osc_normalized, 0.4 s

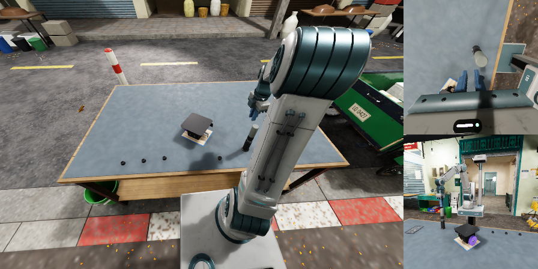R 475 -170 264, 0 0 -100, -99 -12 0, 16. Base. Camera -1 142 752, 62 -6 -78, -10 -99 0

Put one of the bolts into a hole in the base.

[0.081, -0.455, -0.255, 0.015, 0.009, 0.068, 0.71, 0.000, 0.000, 0.000]
